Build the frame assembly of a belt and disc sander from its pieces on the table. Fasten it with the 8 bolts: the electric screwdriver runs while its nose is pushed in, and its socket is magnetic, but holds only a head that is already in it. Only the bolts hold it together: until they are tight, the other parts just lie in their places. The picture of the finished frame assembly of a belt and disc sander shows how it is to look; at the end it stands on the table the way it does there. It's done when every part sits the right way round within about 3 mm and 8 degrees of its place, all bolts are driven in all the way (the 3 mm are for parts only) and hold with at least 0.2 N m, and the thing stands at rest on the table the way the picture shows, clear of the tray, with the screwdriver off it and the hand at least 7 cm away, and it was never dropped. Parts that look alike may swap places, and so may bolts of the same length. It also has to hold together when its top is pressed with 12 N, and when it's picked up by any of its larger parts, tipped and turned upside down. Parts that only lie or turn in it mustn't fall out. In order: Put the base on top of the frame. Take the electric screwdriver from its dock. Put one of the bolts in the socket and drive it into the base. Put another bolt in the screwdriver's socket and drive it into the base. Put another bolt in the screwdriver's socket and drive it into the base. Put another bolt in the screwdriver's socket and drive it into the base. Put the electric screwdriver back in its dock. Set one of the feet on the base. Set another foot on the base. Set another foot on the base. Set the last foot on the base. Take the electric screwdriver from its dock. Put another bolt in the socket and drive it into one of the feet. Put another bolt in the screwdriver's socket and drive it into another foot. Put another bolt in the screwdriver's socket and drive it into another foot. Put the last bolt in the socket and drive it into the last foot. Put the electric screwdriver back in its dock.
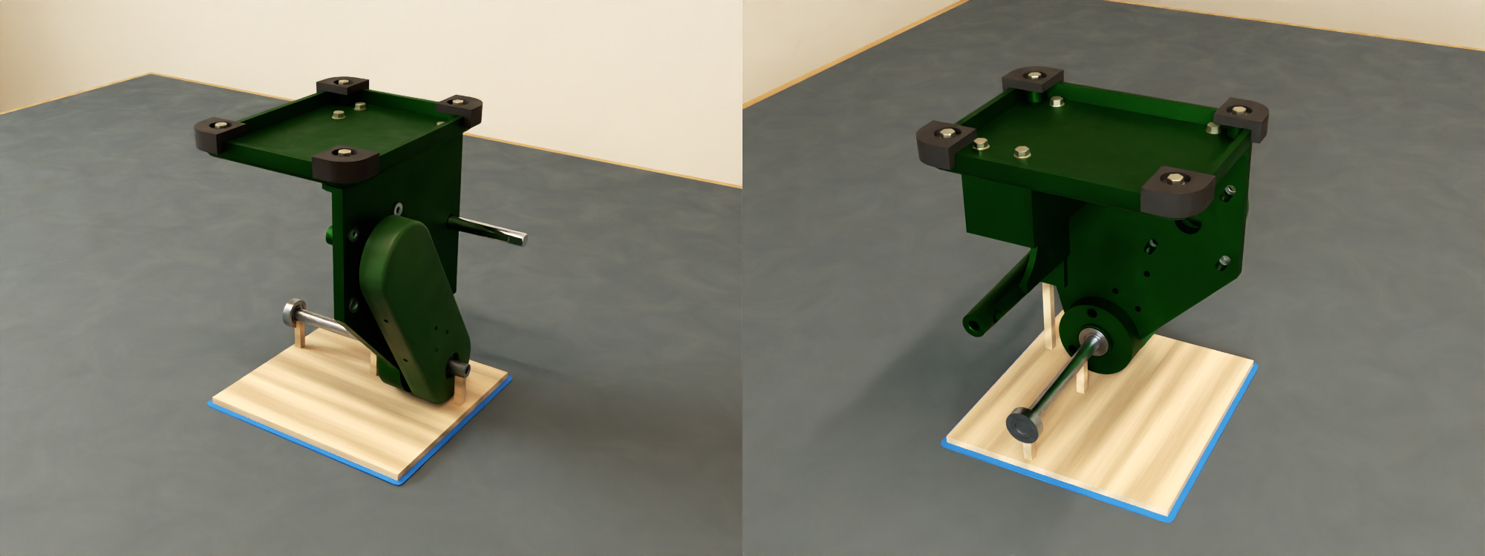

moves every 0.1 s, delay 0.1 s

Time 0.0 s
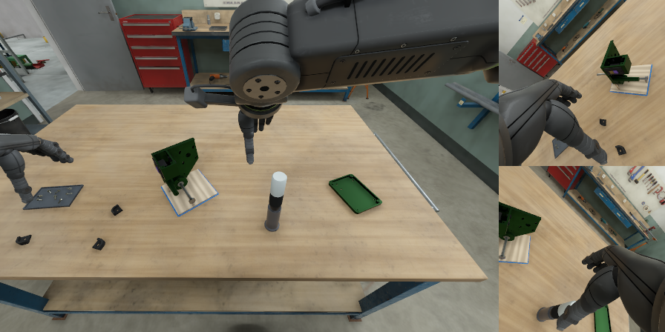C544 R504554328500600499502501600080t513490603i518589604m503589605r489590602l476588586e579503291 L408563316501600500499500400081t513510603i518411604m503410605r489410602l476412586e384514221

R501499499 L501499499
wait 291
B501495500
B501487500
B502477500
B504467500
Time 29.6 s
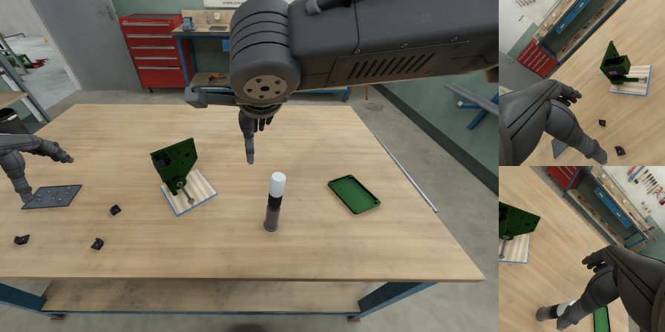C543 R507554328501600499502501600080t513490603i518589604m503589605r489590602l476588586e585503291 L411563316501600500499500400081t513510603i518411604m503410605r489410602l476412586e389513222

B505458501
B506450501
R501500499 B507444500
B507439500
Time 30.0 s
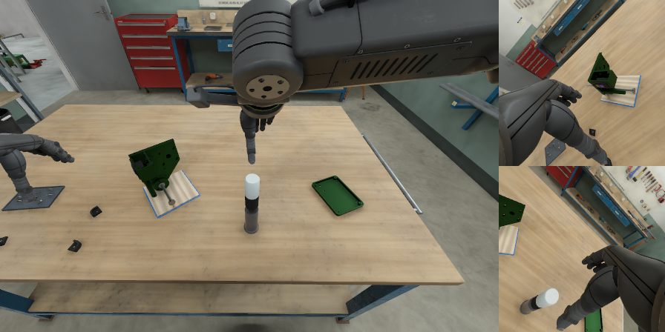C544 R507558326500600499502501600080t513490603i518589604m503589605r489590602l476588586e586507289 L411567314501600500498500400081t513510603i518411604m503410605r489410602l476412586e390517220

B507436501
B507434501
B507433500
B507434500
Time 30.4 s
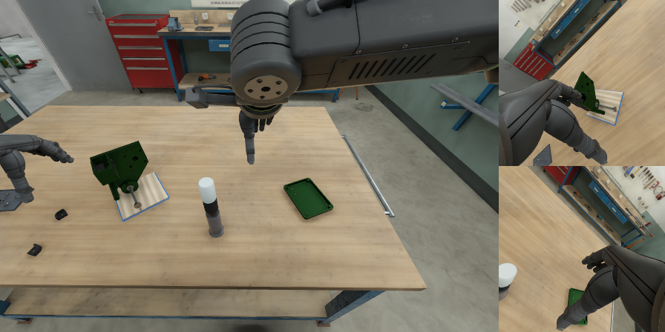C544 R508560331500600499500501600080t513490603i518589604m503589605r489590602l476588586e587510296 L412569317501600500500500400081t513510603i518411604m503410605r489410602l476412586e393520223

B507437501
B507442501
B506448500
B505455500
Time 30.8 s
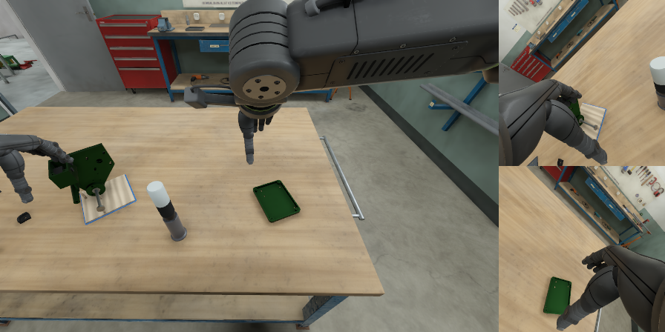C544 R506558326500600499500501600080t513490603i518589604m503589605r489590602l476588586e584508291 L410567313500600500500500400081t513510603i518411604m503410605r489410602l476412586e390518218

B504463501
B503473501
B502483500
B501492500
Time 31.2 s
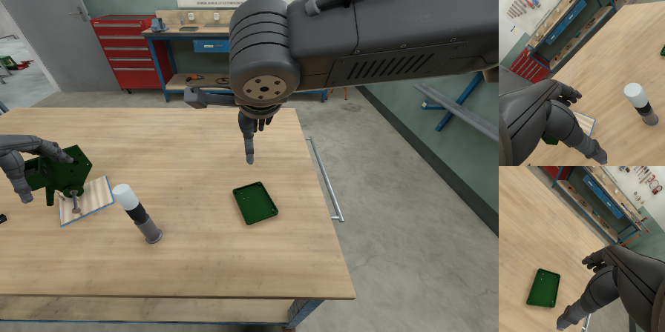C544 R502559325500600499501501600080t513490603i518589604m503589605r489590602l476588586e576508289 L406567313500600500499500400081t513510603i518411604m503410605r489410602l476412586e382518218

hold
hold
hold
hold
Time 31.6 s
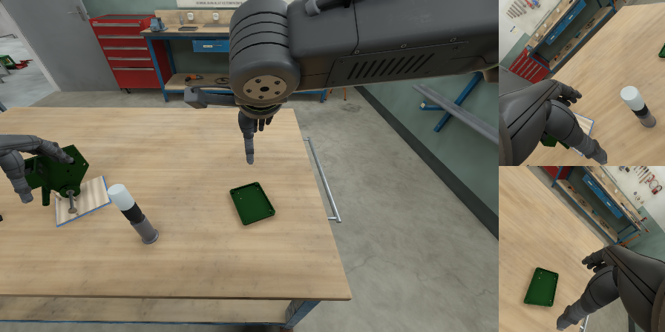C544 R499559325501600499501501600080t513490603i518589604m503589605r489590602l476588586e575508289 L403568313501600500499500400081t513510603i518411604m503410605r489410602l476412586e380519218

hold
hold
hold
hold
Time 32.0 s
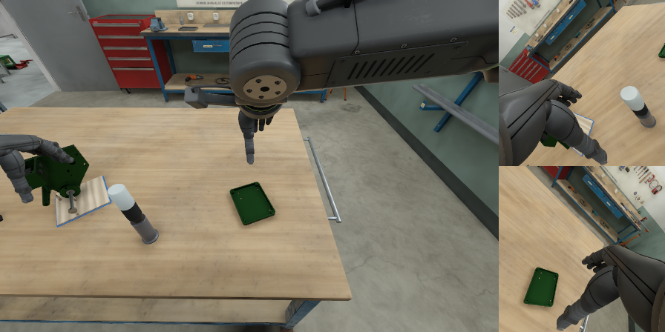C544 R500559325500600499501501600080t513490603i518589604m503589605r489590602l476588586e575508289 L404568313500600500499500400081t513510603i518411604m503410605r489410602l476412586e380518218

hold
hold
hold
hold
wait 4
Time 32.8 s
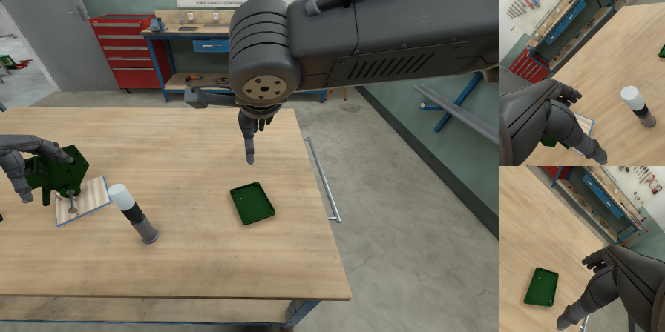C544 R500559325500600499501501600080t513490603i518589604m503589605r489590602l476588586e575508289 L404568313501600500499500400081t513510603i518411604m503410605r489410602l476412586e380518218

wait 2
R501495499 L501495499
R501488499e500489500 L501487499e500489501
R501479499e500479501 L501479499e500479501
R501474499e500473501 L501474498e499472501
R501476498e500475502 L501476498e499474501
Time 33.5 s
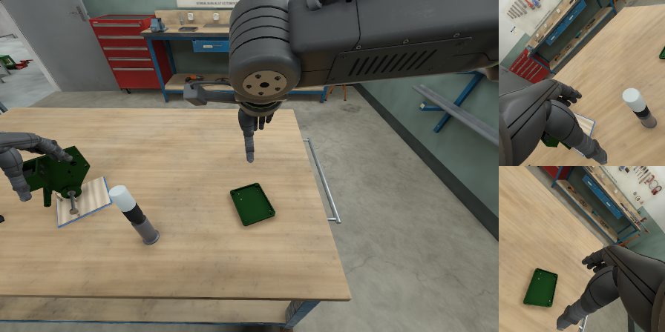C544 R500555325500600499501501600080t513490603i518589604m503589605r489590602l476588586e575504289 L404564313501600500499500400081t513510603i518411604m503410605r489410602l476412586e381515218

R501483498 L501482499
hold
hold
hold
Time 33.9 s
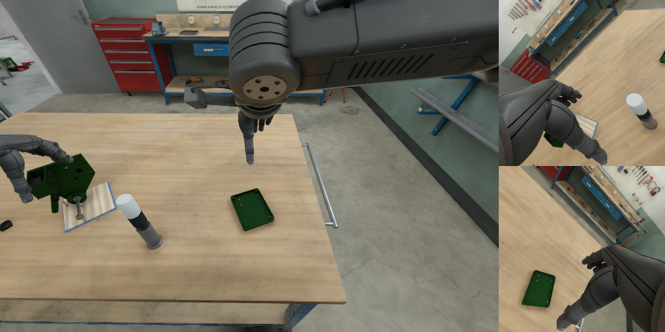C543 R501556326500600499501501600080t513490603i518589604m503589605r489590602l476588586e577506291 L405565313501600500500500400081t513510603i518411604m503410605r489410602l476412586e382516218

hold
hold
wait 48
Ri499500500m500489500r500496501
Ri497500500m500467492r500476499l501487505
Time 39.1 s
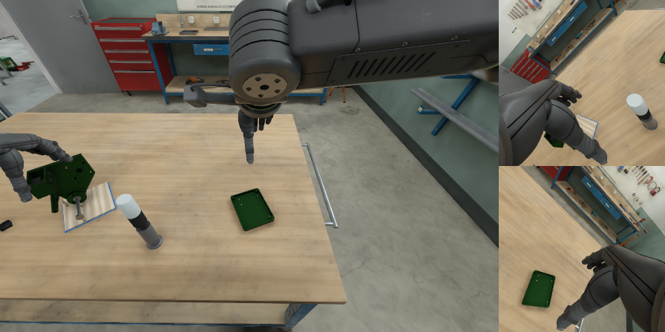C543 R501556326500600499501501600080t513490603i518589604m503589605r489590602l476588586e577506290 L405565313501600500500500400081t513510603i518411604m503410605r489410602l476412586e382516218

Ri496500500m501452473r501449481l504461502
Ri496500500m502460461r502450459l506447481
Rm502479466r503470456l505459462
Rl503483464
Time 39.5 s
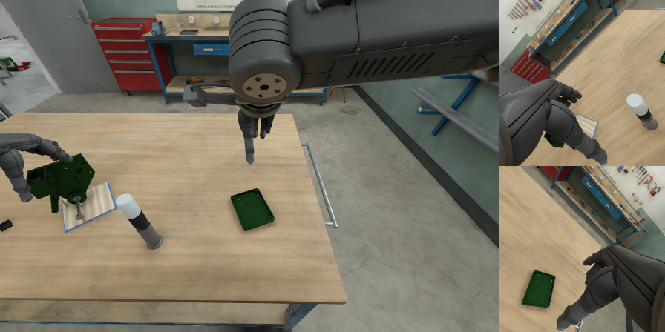C544 R501556326500600499501501600061t513490603i513589604m505539574r491536575l481540580e577506290 L405565313501600500500500400081t513510603i518411604m503410605r489410602l476412586e382516218

Rm500499493l501498482
hold
Rr500500498l501500498
hold
Rr500500499
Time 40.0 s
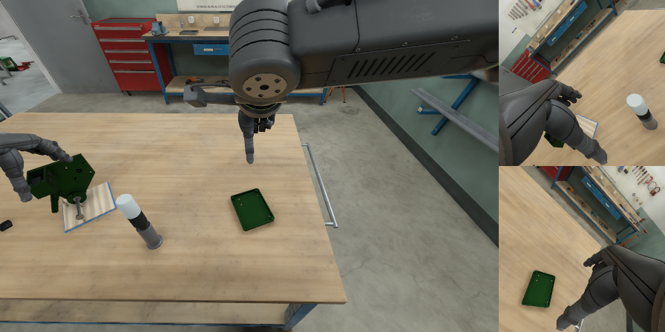C544 R501556326500600499501501600060t513489603i513588604m505537562r492534556l482532552e577506290 L405565313501600500500500400081t513510603i518411604m503410605r489410602l476412586e382516218

Rl500500499
Rl500500499
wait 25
R501501499500499501500e501498499
R501504498499495502500e505497497
R501508497498491504500e510497494
R501511496496487506500e515500494
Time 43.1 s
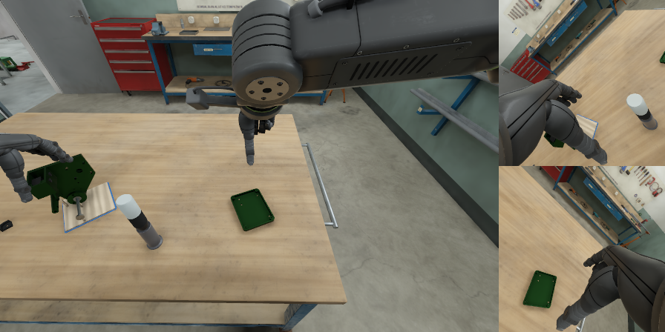C544 R501557326499600498497502600060t513489603i513588604m505537562r492534555l482532551e577506290 L405565313501600500500500400081t513510603i518411604m503410605r489410602l476412586e382516218

R502514496495483507500t500501500i500501500e519505496
R502516496494480509500
R502518496494479509500
R502518495494479510500
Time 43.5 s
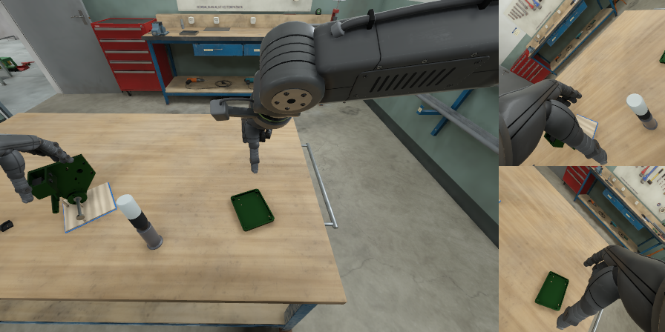C543 R501563324491599490474507596059t513491603i513588604m505537562r492534555l482532551e585510289 L405565313501600500500500400081t513510603i518411604m503410605r489410602l476412586e382516218

R502518495495479510500i500499500
R502518494495479510500
R502519496495480509500t500501500
R504522500497482509500
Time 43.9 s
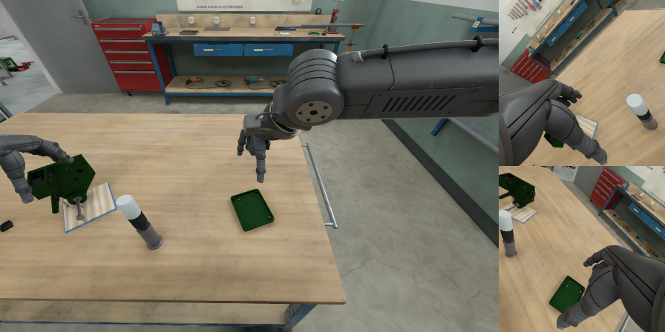C544 R501569323484597482453509588059t513490603i513587604m505537562r492534555l482532551e592518291 L405566313501600500500500400081t513510603i518411604m503410605r489410602l476412586e382516218

R507525508500484509500e518531502
R512529516504488510500
R517533524509491511500
R522538532513496511500
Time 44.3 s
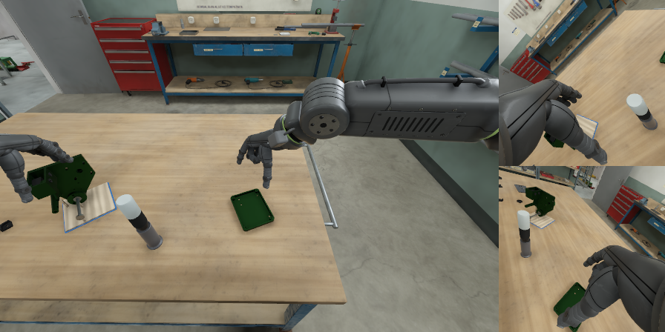C544 R504579327476595481437500578058t513491603i513587604m505537562r492534555l482532551e600531291 L405565313501600500500500400081t513510603i518411604m503410605r489410602l476412586e382516218

R526541536516498511500
R527543538517500511500
R527542538517501511500e515535492
R526541538517501510500 Le500500501
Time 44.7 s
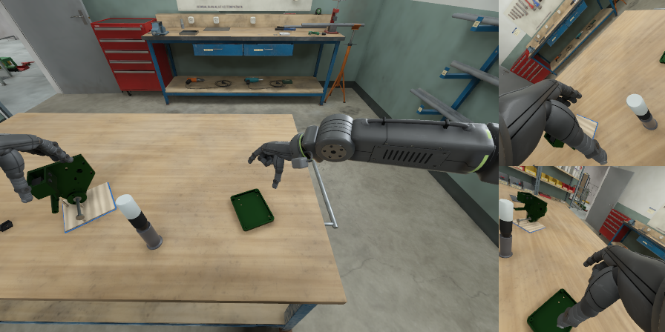C544 R512593341464593497437478574058t513491603i513587604m505537562r492534555l482532551e606544289 L405565313501600500500500400081t513510603i518411604m503410605r489410602l476412586e382517218

R524539536515502508500
R520538531512505505500
R514537524508508501500
R508533517502511497500
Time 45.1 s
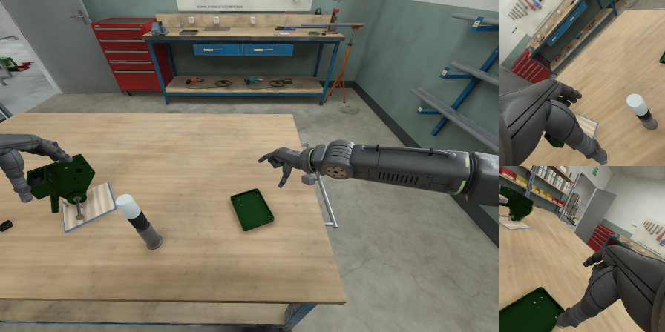C544 R518606352458590512442463573058t513491603i513587604m505537562r492534555l482532551e608555288 L405565313500600500500500400081t513510603i518411604m503410605r489410602l476412586e382516218

R502529510497514493500
R499526505494517490500
R496525502492518488500
R495524501492519488500
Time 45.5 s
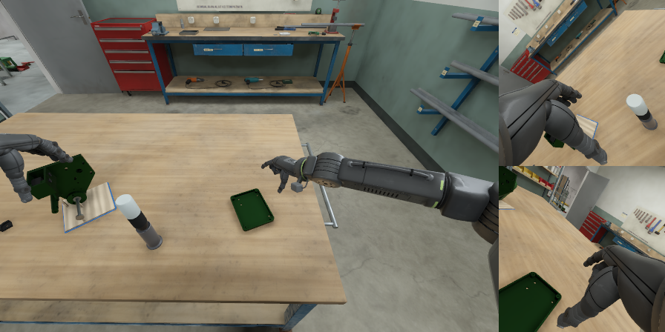C544 R518616355470594513452473583058t513491603i513587604m505537562r492534555l482532551e604565290 L405565313500600500500500400081t513510603i518411604m503410605r489410602l476412586e382516218

R494524501491519488500
R493524502491519487500
R493524501491518487500
R493523501491517487500
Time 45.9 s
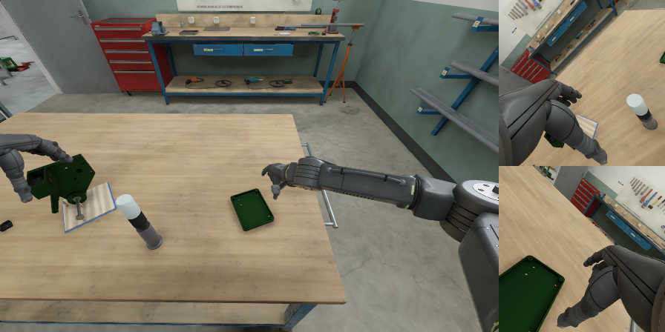C544 R517625356486599507468489594058t513491603i513587604m505537562r492534555l482532551e596570295 L405565313500600500500500400081t513510603i518411604m503410605r489410602l476412586e382516218

R494522501492516488500
R495519501493514490500
R497514501495511492500
R498508500
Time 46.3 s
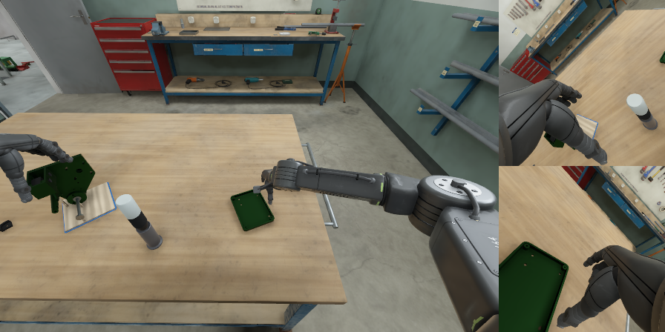C544 R515632356499600499483500599058t513491603i513587604m505537562r492534555l482532551e587572300 L405565313500600500500500400081t513510603i518411604m503410605r489410602l476412586e382516218

hold
hold
R501499499
hold
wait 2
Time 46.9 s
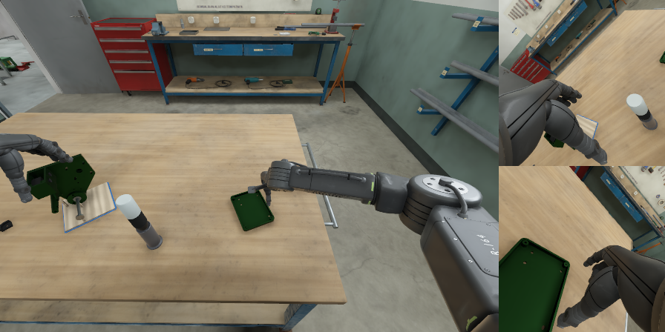C544 R515633356501600499486501599058t513491603i513587604m505537562r492534555l482532551e585573300 L405565313501600500500500400081t513510603i518411604m503410605r489410602l476412586e382516218

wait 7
R501501499
R501506499
R502513499
R501520500
R501525500
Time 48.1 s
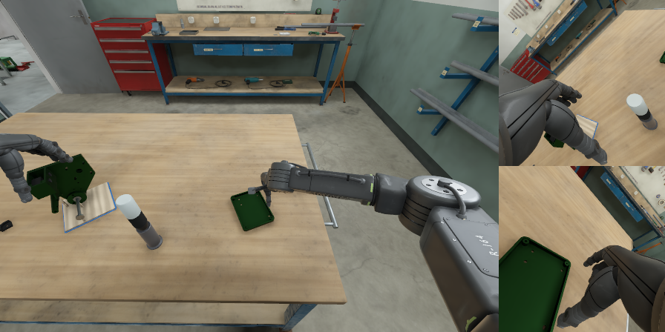C544 R515635356501600499486501599058t513491603i513587604m505537562r492534555l482532551e585574300 L405565313501600500500500400081t513510603i518411604m503410605r489410602l476412586e382516218

R501526500
R502524499e495509498
R502519498
R502514498500498501500
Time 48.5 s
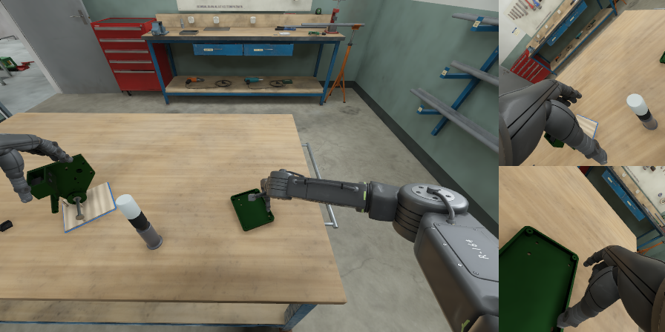C544 R515644356501600498486502599058t513491603i513587604m505537562r492534555l482532551e583578299 L405565313501600500500500400081t513510603i518411604m503410605r489410602l476412586e382516218

R501508499500495501500
R499504501500491500500
R498501503500486500500
R497500505500482500500
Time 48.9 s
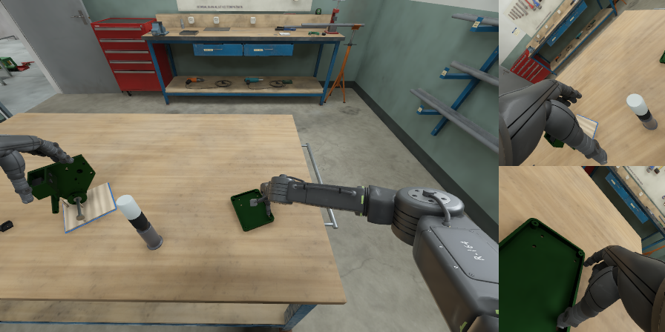C544 R515648356500600498479502598058t513491603i513587604m505537562r492534555l482532551e583579299 L405566313501600500500500400081t513510603i518411604m503410605r489410602l476412586e382516218

R495500506500479500500
R494499508500477500500
R492499508500476501500t496501500i504501500
R492499508500475501500t495501500
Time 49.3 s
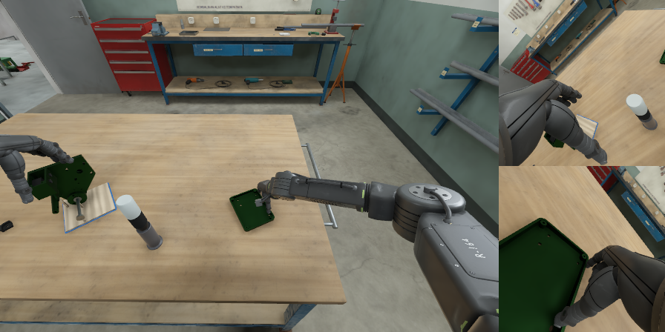C543 R514648359501600498457502590058t516491603i510587604m505537562r492534555l482532551e582577301 L405566313500600500500500400081t513510603i518411604m503410605r489410602l476412586e382516218

R491498507500474501500t493501500i505501500e490487509
R491498506501474500500i506500501
R491498506501474500500t492501500i506500501
R491498505501475500500t491502499i506498501
